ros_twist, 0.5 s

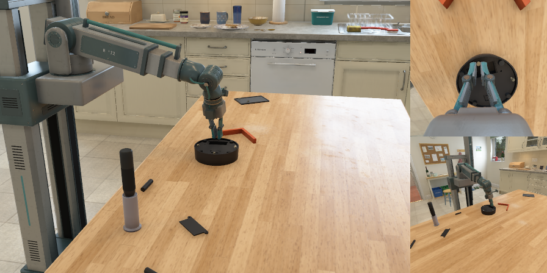R 578 40 68, 3 26 -97, 99 -16 -1, 8. Base. Camera 947 -1537 674, -24 90 -36, 97 25 -2

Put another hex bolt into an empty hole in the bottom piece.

twist: {linear: {x: 0.000, y: -0.001, z: -0.005}, angular: {x: 0.00, y: 0.00, z: 0.00}}
gripper: {position: 0.000}
cmd_vel: {linear: {x: 0.000, y: 0.000}, angular: {z: 0.000}}
